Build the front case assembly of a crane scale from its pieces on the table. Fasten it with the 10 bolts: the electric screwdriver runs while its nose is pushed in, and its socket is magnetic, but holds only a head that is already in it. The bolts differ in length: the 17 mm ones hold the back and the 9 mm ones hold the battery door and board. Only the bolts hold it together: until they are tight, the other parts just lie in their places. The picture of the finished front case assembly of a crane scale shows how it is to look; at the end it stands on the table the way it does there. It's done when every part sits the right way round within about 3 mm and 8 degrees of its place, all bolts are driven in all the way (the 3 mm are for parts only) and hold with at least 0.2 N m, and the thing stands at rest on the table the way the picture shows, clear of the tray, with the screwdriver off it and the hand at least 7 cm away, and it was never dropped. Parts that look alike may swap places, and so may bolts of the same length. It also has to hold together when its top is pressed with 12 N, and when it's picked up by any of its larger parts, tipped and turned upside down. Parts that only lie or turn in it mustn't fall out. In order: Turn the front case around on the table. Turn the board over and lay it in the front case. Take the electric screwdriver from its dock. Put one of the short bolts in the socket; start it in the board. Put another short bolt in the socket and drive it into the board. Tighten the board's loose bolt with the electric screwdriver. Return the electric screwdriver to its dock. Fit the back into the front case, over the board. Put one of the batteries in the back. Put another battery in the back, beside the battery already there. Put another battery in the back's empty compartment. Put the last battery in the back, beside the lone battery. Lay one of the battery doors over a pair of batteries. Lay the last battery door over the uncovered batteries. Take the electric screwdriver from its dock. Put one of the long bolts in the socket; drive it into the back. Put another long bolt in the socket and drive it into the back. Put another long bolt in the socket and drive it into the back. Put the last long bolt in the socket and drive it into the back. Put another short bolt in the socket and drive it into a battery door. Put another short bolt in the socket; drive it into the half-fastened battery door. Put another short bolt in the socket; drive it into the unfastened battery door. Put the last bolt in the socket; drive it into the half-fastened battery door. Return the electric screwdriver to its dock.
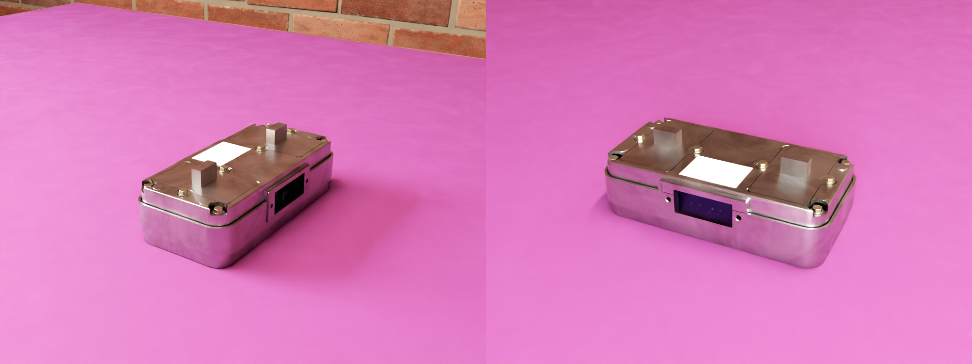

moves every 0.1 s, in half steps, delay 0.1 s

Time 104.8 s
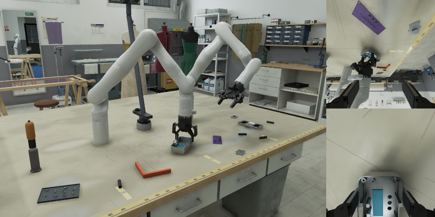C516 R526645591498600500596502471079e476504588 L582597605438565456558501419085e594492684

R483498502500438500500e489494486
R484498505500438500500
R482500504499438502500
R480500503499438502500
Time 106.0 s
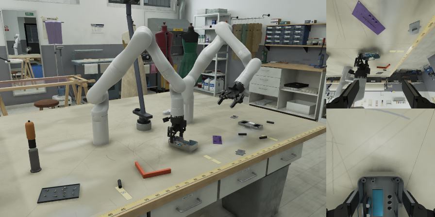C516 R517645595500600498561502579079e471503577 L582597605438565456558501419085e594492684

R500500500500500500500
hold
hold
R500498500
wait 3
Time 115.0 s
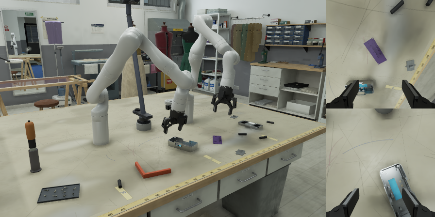C516 R509626582481593532588501548086e458507550 L580611609490599489578501437082e554482667

R480474460531538514500 L483564516523466485460e445522424
R477468452535546511500 L482572518514460489475
R475464444537554508500 L480582521507454495500
R471458438534560504500 L483580520503458499500
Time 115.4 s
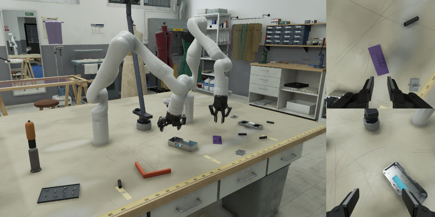C516 R505621574485583553597501524086e450510540 L577623612499600500590501457023e547485656

R470456435530562500500 L485570515500466500500
R471452431524564497500 L491554509498478499500
R470452428518566496500 L495538504498490499500
R469452425512566495500 L499518502
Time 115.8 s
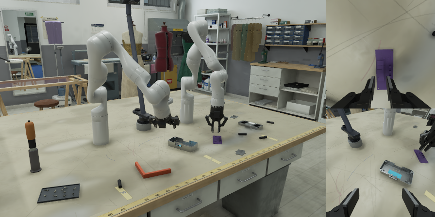C516 R498611558518569570596501474086e421507531 L574639615499600501598501482025e548492644

R469452425508566497500e398450540 L500506500500500500500
R469454430504562497500
R472458436501558498500
R478470450501544498500
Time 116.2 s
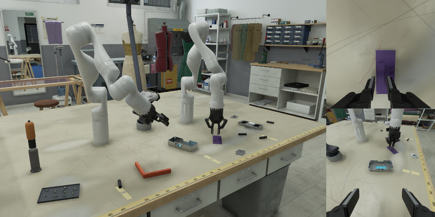C516 R491601542550565556574501433086e402497541 L574641615499600501598501482025e548492644

R486478466501530498500
R491490482500516500500
hold
hold
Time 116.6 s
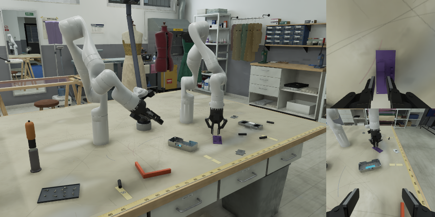C516 R488597536561565546559501420086e398493546 L574641615499600501598501482025e548492644

hold
hold
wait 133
L500508500
L498522499
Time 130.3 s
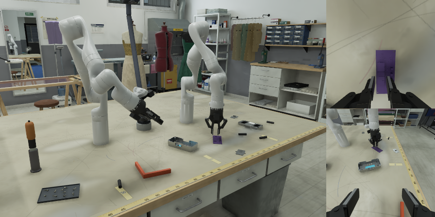C516 R488597536561565546559501420086e398493546 L574641615499600501598501482025e549492644

L498528499
L499524497
L500516500
L502514501
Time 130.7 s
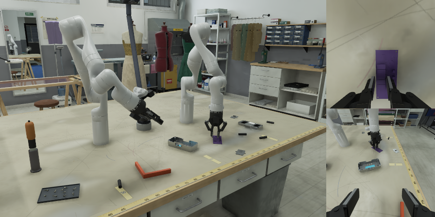C516 R488597536561565546559501420086e398493546 L574646614499600501598501482025e551495640

L500510500
L500508500
hold
hold
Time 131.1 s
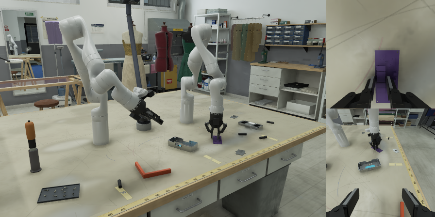C516 R488597536561565546559501420086e398493546 L574648614499600501598501482025e552496638

L500502500
hold
hold
Le522496509
hold
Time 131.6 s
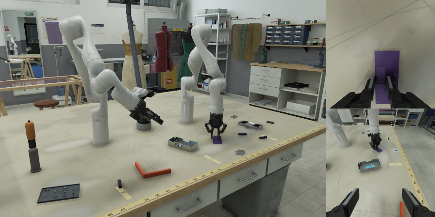C516 R488597536561565546559501420086e398493546 L574648614500600501598501482025e553496639

hold
L500500500500500500475
hold
hold
hold
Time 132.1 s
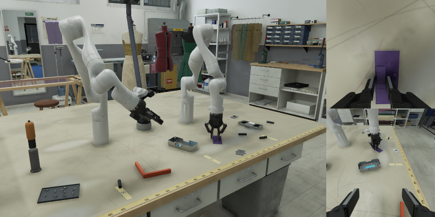C516 R488597536561565546559501420086e398493546 L574648614500600501598500482020e554496640

hold
hold
hold
L501498498
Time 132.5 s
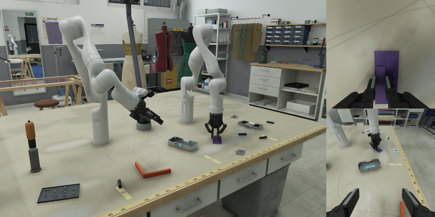C516 R488597536561565546559501420086e398493546 L574648615500600501598501482018e554496640

L501496498
L500492500
L499490502
L499492502
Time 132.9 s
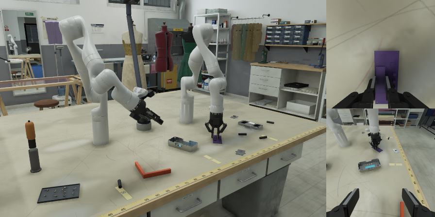C516 R488597536561565546559501420086e398493546 L574647614500600501598500482018e554495641

hold
hold
hold
Le526498511
hold
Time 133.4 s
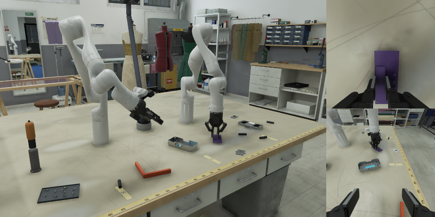C516 R488597536561565546559501420086e398493546 L574646615500600501598501482018e555495642

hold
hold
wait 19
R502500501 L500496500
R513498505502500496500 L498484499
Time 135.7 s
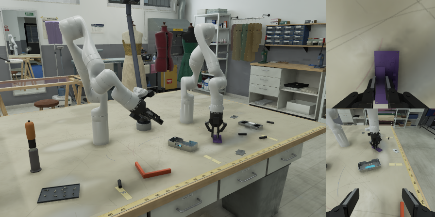C516 R488597536561565546559501420086e398493546 L574646615500600501598501482018e557494642

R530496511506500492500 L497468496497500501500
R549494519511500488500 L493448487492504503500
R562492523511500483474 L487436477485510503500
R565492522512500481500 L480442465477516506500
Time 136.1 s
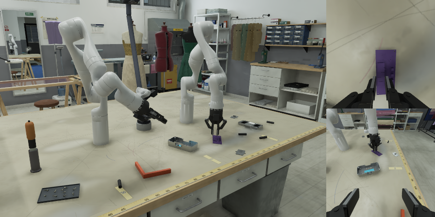C516 R496596539565558549560502420086e399498540 L573638613499600497598501480019e555488653

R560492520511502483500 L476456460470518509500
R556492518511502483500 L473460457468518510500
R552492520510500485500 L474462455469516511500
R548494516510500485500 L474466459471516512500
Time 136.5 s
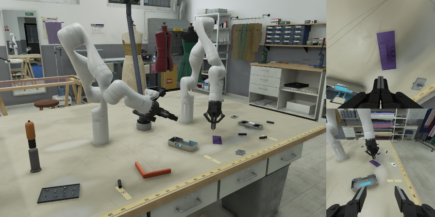C516 R508594543571546553560501420060e401505531 L567628604492597477595500467000e562484665

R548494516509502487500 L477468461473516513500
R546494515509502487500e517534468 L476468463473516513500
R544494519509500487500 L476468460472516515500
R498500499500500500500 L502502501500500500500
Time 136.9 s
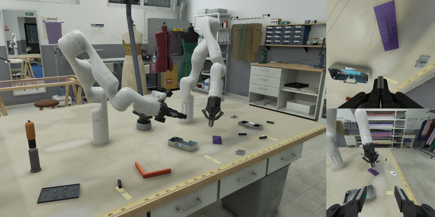C516 R519593547575535556560501420060e405512524 L562621596480590461590500456000e575485674

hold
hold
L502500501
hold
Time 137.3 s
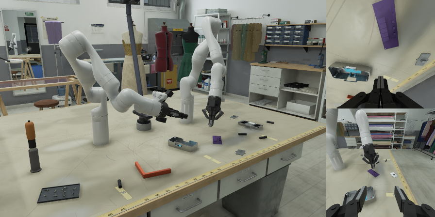C516 R518593547575536556560501420060e404511526 L563622597482591462591500458000e571484672

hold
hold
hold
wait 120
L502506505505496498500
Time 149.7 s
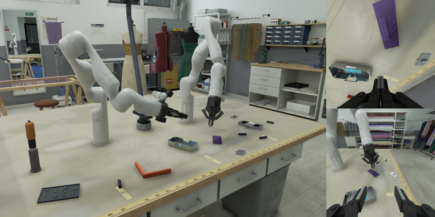C516 R517593547575536556560501420060e404510526 L563622597482591462591500458000e571484672

L509512514511494497500
L515520523517490493500
L522528532523486490500
L523536539528482490525
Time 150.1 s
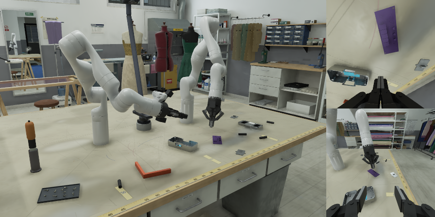C516 R517593547575536556560501420060e404510526 L565625601487595470593501463000e564484666

L529540544531480489500
L530542547532480490500
L527542543531482489500
L522542536527484491500
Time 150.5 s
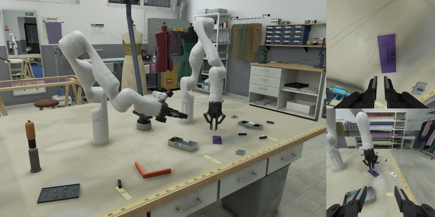C516 R517593547575536556560501420060e404510526 L571634610496599490597502477024e556487654

L515536523519490494500
L508528511
L504516502
hold
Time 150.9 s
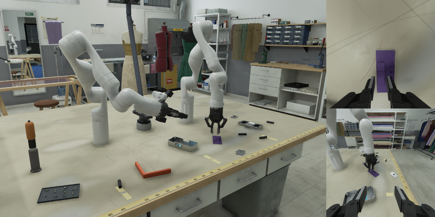C516 R517593547575536556560501420060e404510526 L574640614499600501599501483025e555491647

hold
hold
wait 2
L500500500502498501500
hold
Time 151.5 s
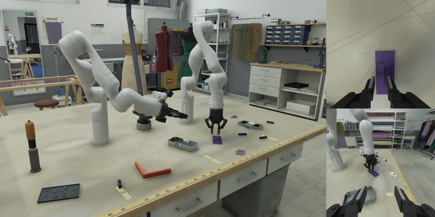C516 R517593547575536556560501420060e404510526 L574641614500600501599501483025e555491647

L500500500500500500500
hold
hold
hold
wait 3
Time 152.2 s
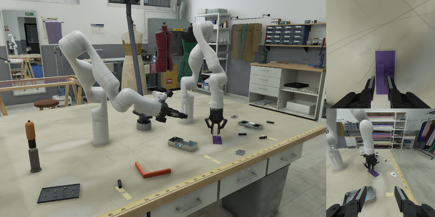C516 R517593547575536556560501420060e404510526 L574641614500600501599501483025e555491647

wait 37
L500504500
L499516497
L497528496500498500500
L499526497
L501518498
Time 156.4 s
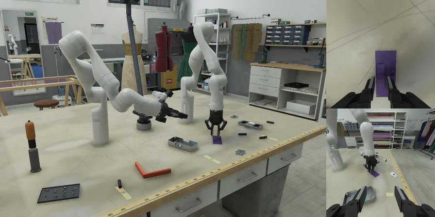C516 R517593547575536556560501420060e404510526 L573645614500600501599501484025e556494643

L501514498
L500512500
L499510502
L500506500
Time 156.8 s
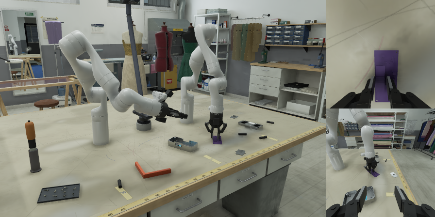C516 R517593547575536556560501420060e404510526 L574648614500600501599501484025e557496641

hold
hold
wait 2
Le512500504
hold
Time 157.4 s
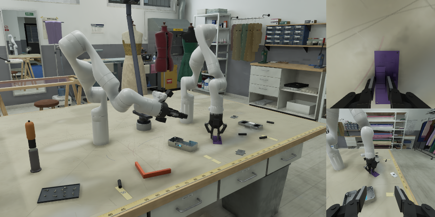C516 R517593547575536556560501420060e404510526 L573648614500600501599501484025e558496641

hold
L498502499500500500475
hold
hold
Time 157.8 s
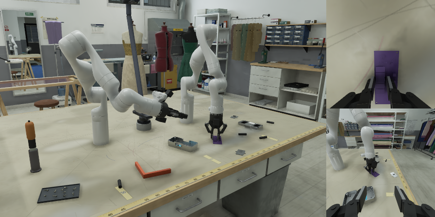C516 R517593547575536556560501420060e404510526 L574648614500600501599500484025e559496641

hold
hold
hold
hold
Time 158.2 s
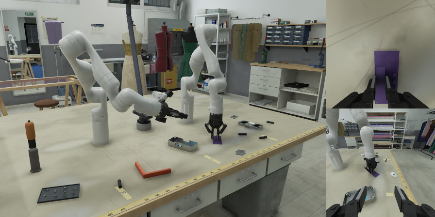C516 R517593547575536556560501420060e404510526 L573648614500600501599500484018e559496641

L501500503
L501496503
L500492500
L499488497
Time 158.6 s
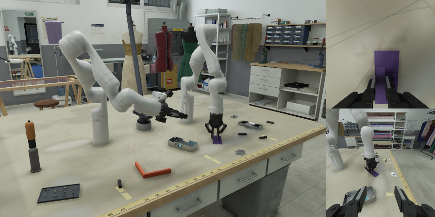C516 R517593547575536556560501420060e404510526 L574647614500600501599500484018e559495642

hold
L500496500
hold
hold
hold
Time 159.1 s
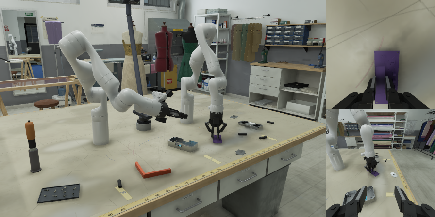C516 R517593547575536556560501420060e404510526 L573646614500600501599500484018e558494643

Le520500506
hold
hold
hold
